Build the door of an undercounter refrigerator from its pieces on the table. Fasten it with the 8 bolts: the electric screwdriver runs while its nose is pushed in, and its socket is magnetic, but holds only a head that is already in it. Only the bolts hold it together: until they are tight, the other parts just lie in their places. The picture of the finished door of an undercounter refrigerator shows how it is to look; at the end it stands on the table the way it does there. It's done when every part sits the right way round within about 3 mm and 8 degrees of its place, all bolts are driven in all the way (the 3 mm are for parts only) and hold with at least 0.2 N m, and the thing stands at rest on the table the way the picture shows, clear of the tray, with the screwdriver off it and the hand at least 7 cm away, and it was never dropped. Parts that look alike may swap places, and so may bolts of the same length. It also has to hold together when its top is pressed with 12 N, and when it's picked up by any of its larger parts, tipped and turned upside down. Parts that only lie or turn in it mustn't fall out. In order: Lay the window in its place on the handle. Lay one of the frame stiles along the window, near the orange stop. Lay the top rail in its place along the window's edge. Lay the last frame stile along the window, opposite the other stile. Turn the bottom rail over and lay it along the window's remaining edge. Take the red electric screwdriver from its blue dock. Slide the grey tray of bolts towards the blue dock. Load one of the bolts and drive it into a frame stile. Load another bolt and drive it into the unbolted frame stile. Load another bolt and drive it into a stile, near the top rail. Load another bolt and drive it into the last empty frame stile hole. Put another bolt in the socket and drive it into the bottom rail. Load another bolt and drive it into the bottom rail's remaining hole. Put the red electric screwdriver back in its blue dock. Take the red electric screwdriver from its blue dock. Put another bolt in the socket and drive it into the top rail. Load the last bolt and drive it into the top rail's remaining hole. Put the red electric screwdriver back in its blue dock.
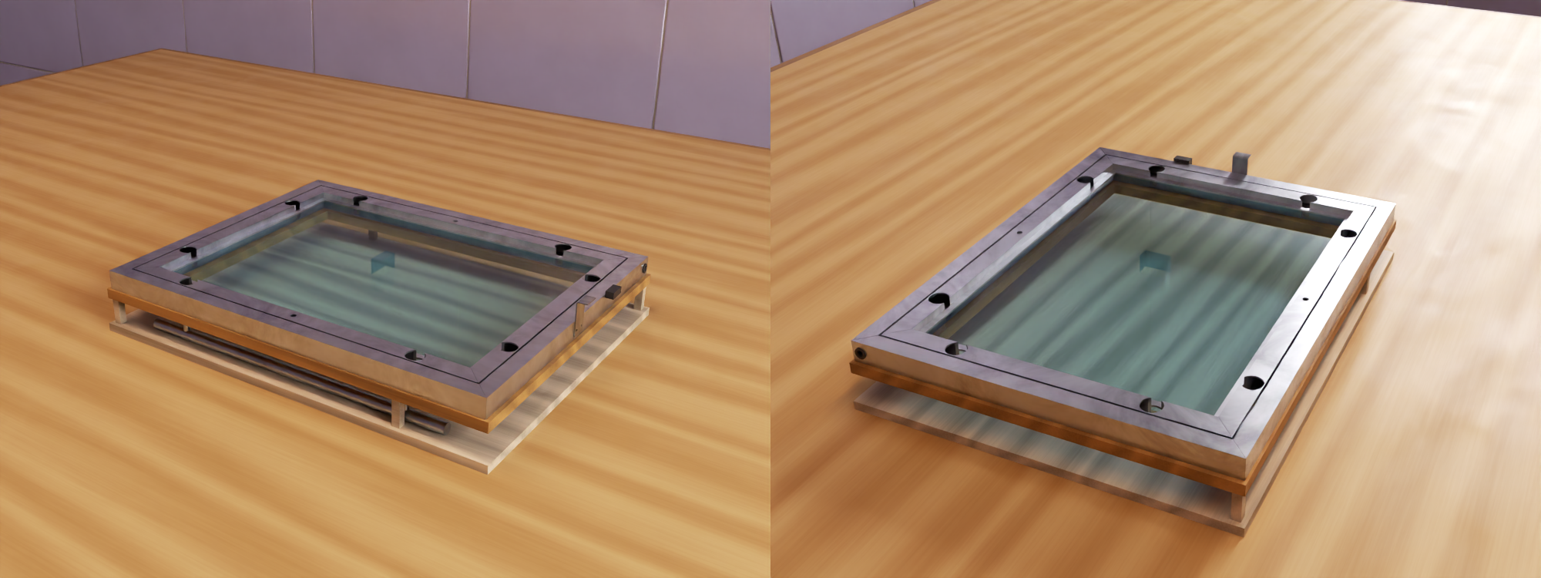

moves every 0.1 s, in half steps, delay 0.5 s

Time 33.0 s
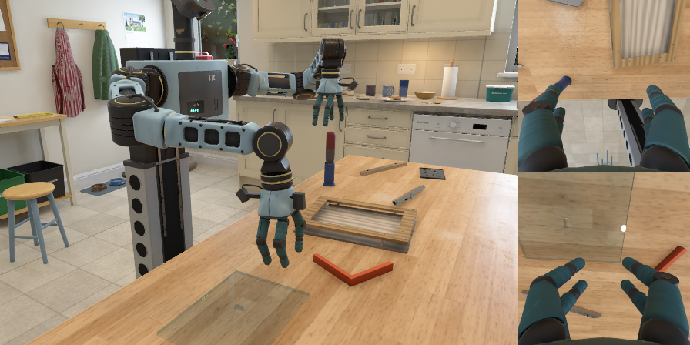C516 R510593422509599495549500587050t519467631i519533631m481533631r481467631e434532451 L557550572499600500444500417112t519566631i519434631m481434631r481566631e541527640

hold
hold
hold
hold
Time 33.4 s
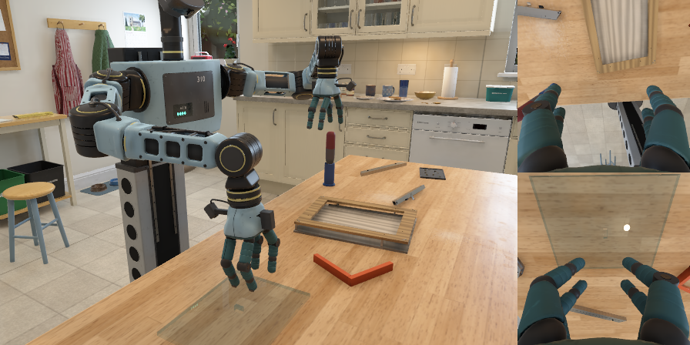C516 R498595410509599496553499585050t519467631i519533631m481533631r481467631e422532443 L552549557500600502440501420112t519566631i519434631m481434631r481566631e542527625

hold
hold
R498498501
hold
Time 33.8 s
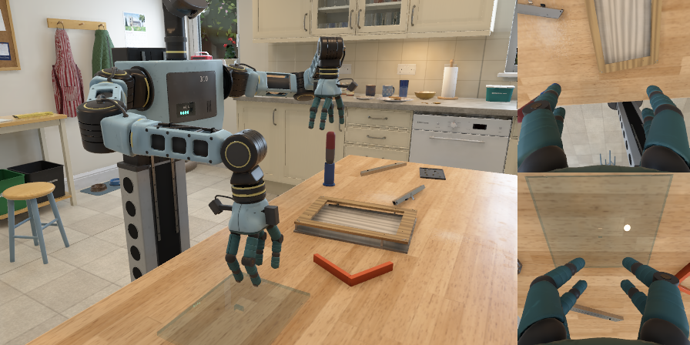C516 R499594411509600495553499585050t519467631i519533631m481533631r481467631e423532444 L553550558499600501440501420112t519566631i519434631m481434631r481566631e542527626

hold
hold
hold
hold
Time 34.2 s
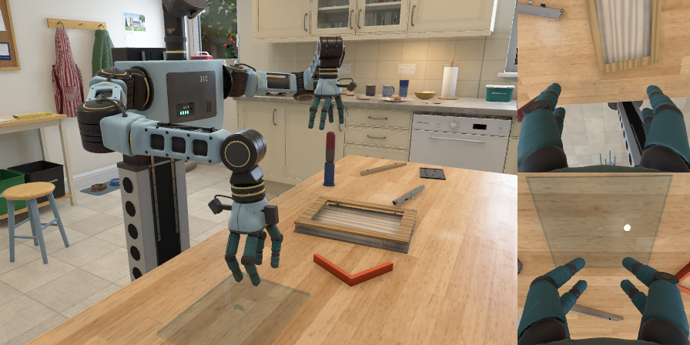C516 R499594411509599495553499585050t519467631i519533631m481533631r481467631e423532444 L553550558499600501440500420112t519566631i519434631m481434631r481566631e542527626

hold
hold
hold
hold
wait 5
